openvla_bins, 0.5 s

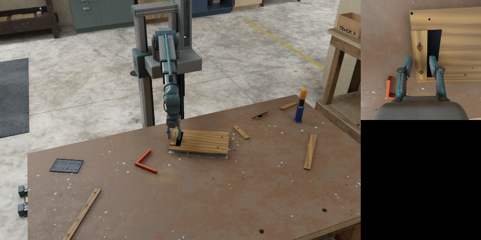R -34 91 1923, 3 82 57, 99 7 -14, 41. Base. Camera 1209, -2 -83 -56

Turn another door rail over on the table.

127 104 112 127 128 128 109 128 128 128
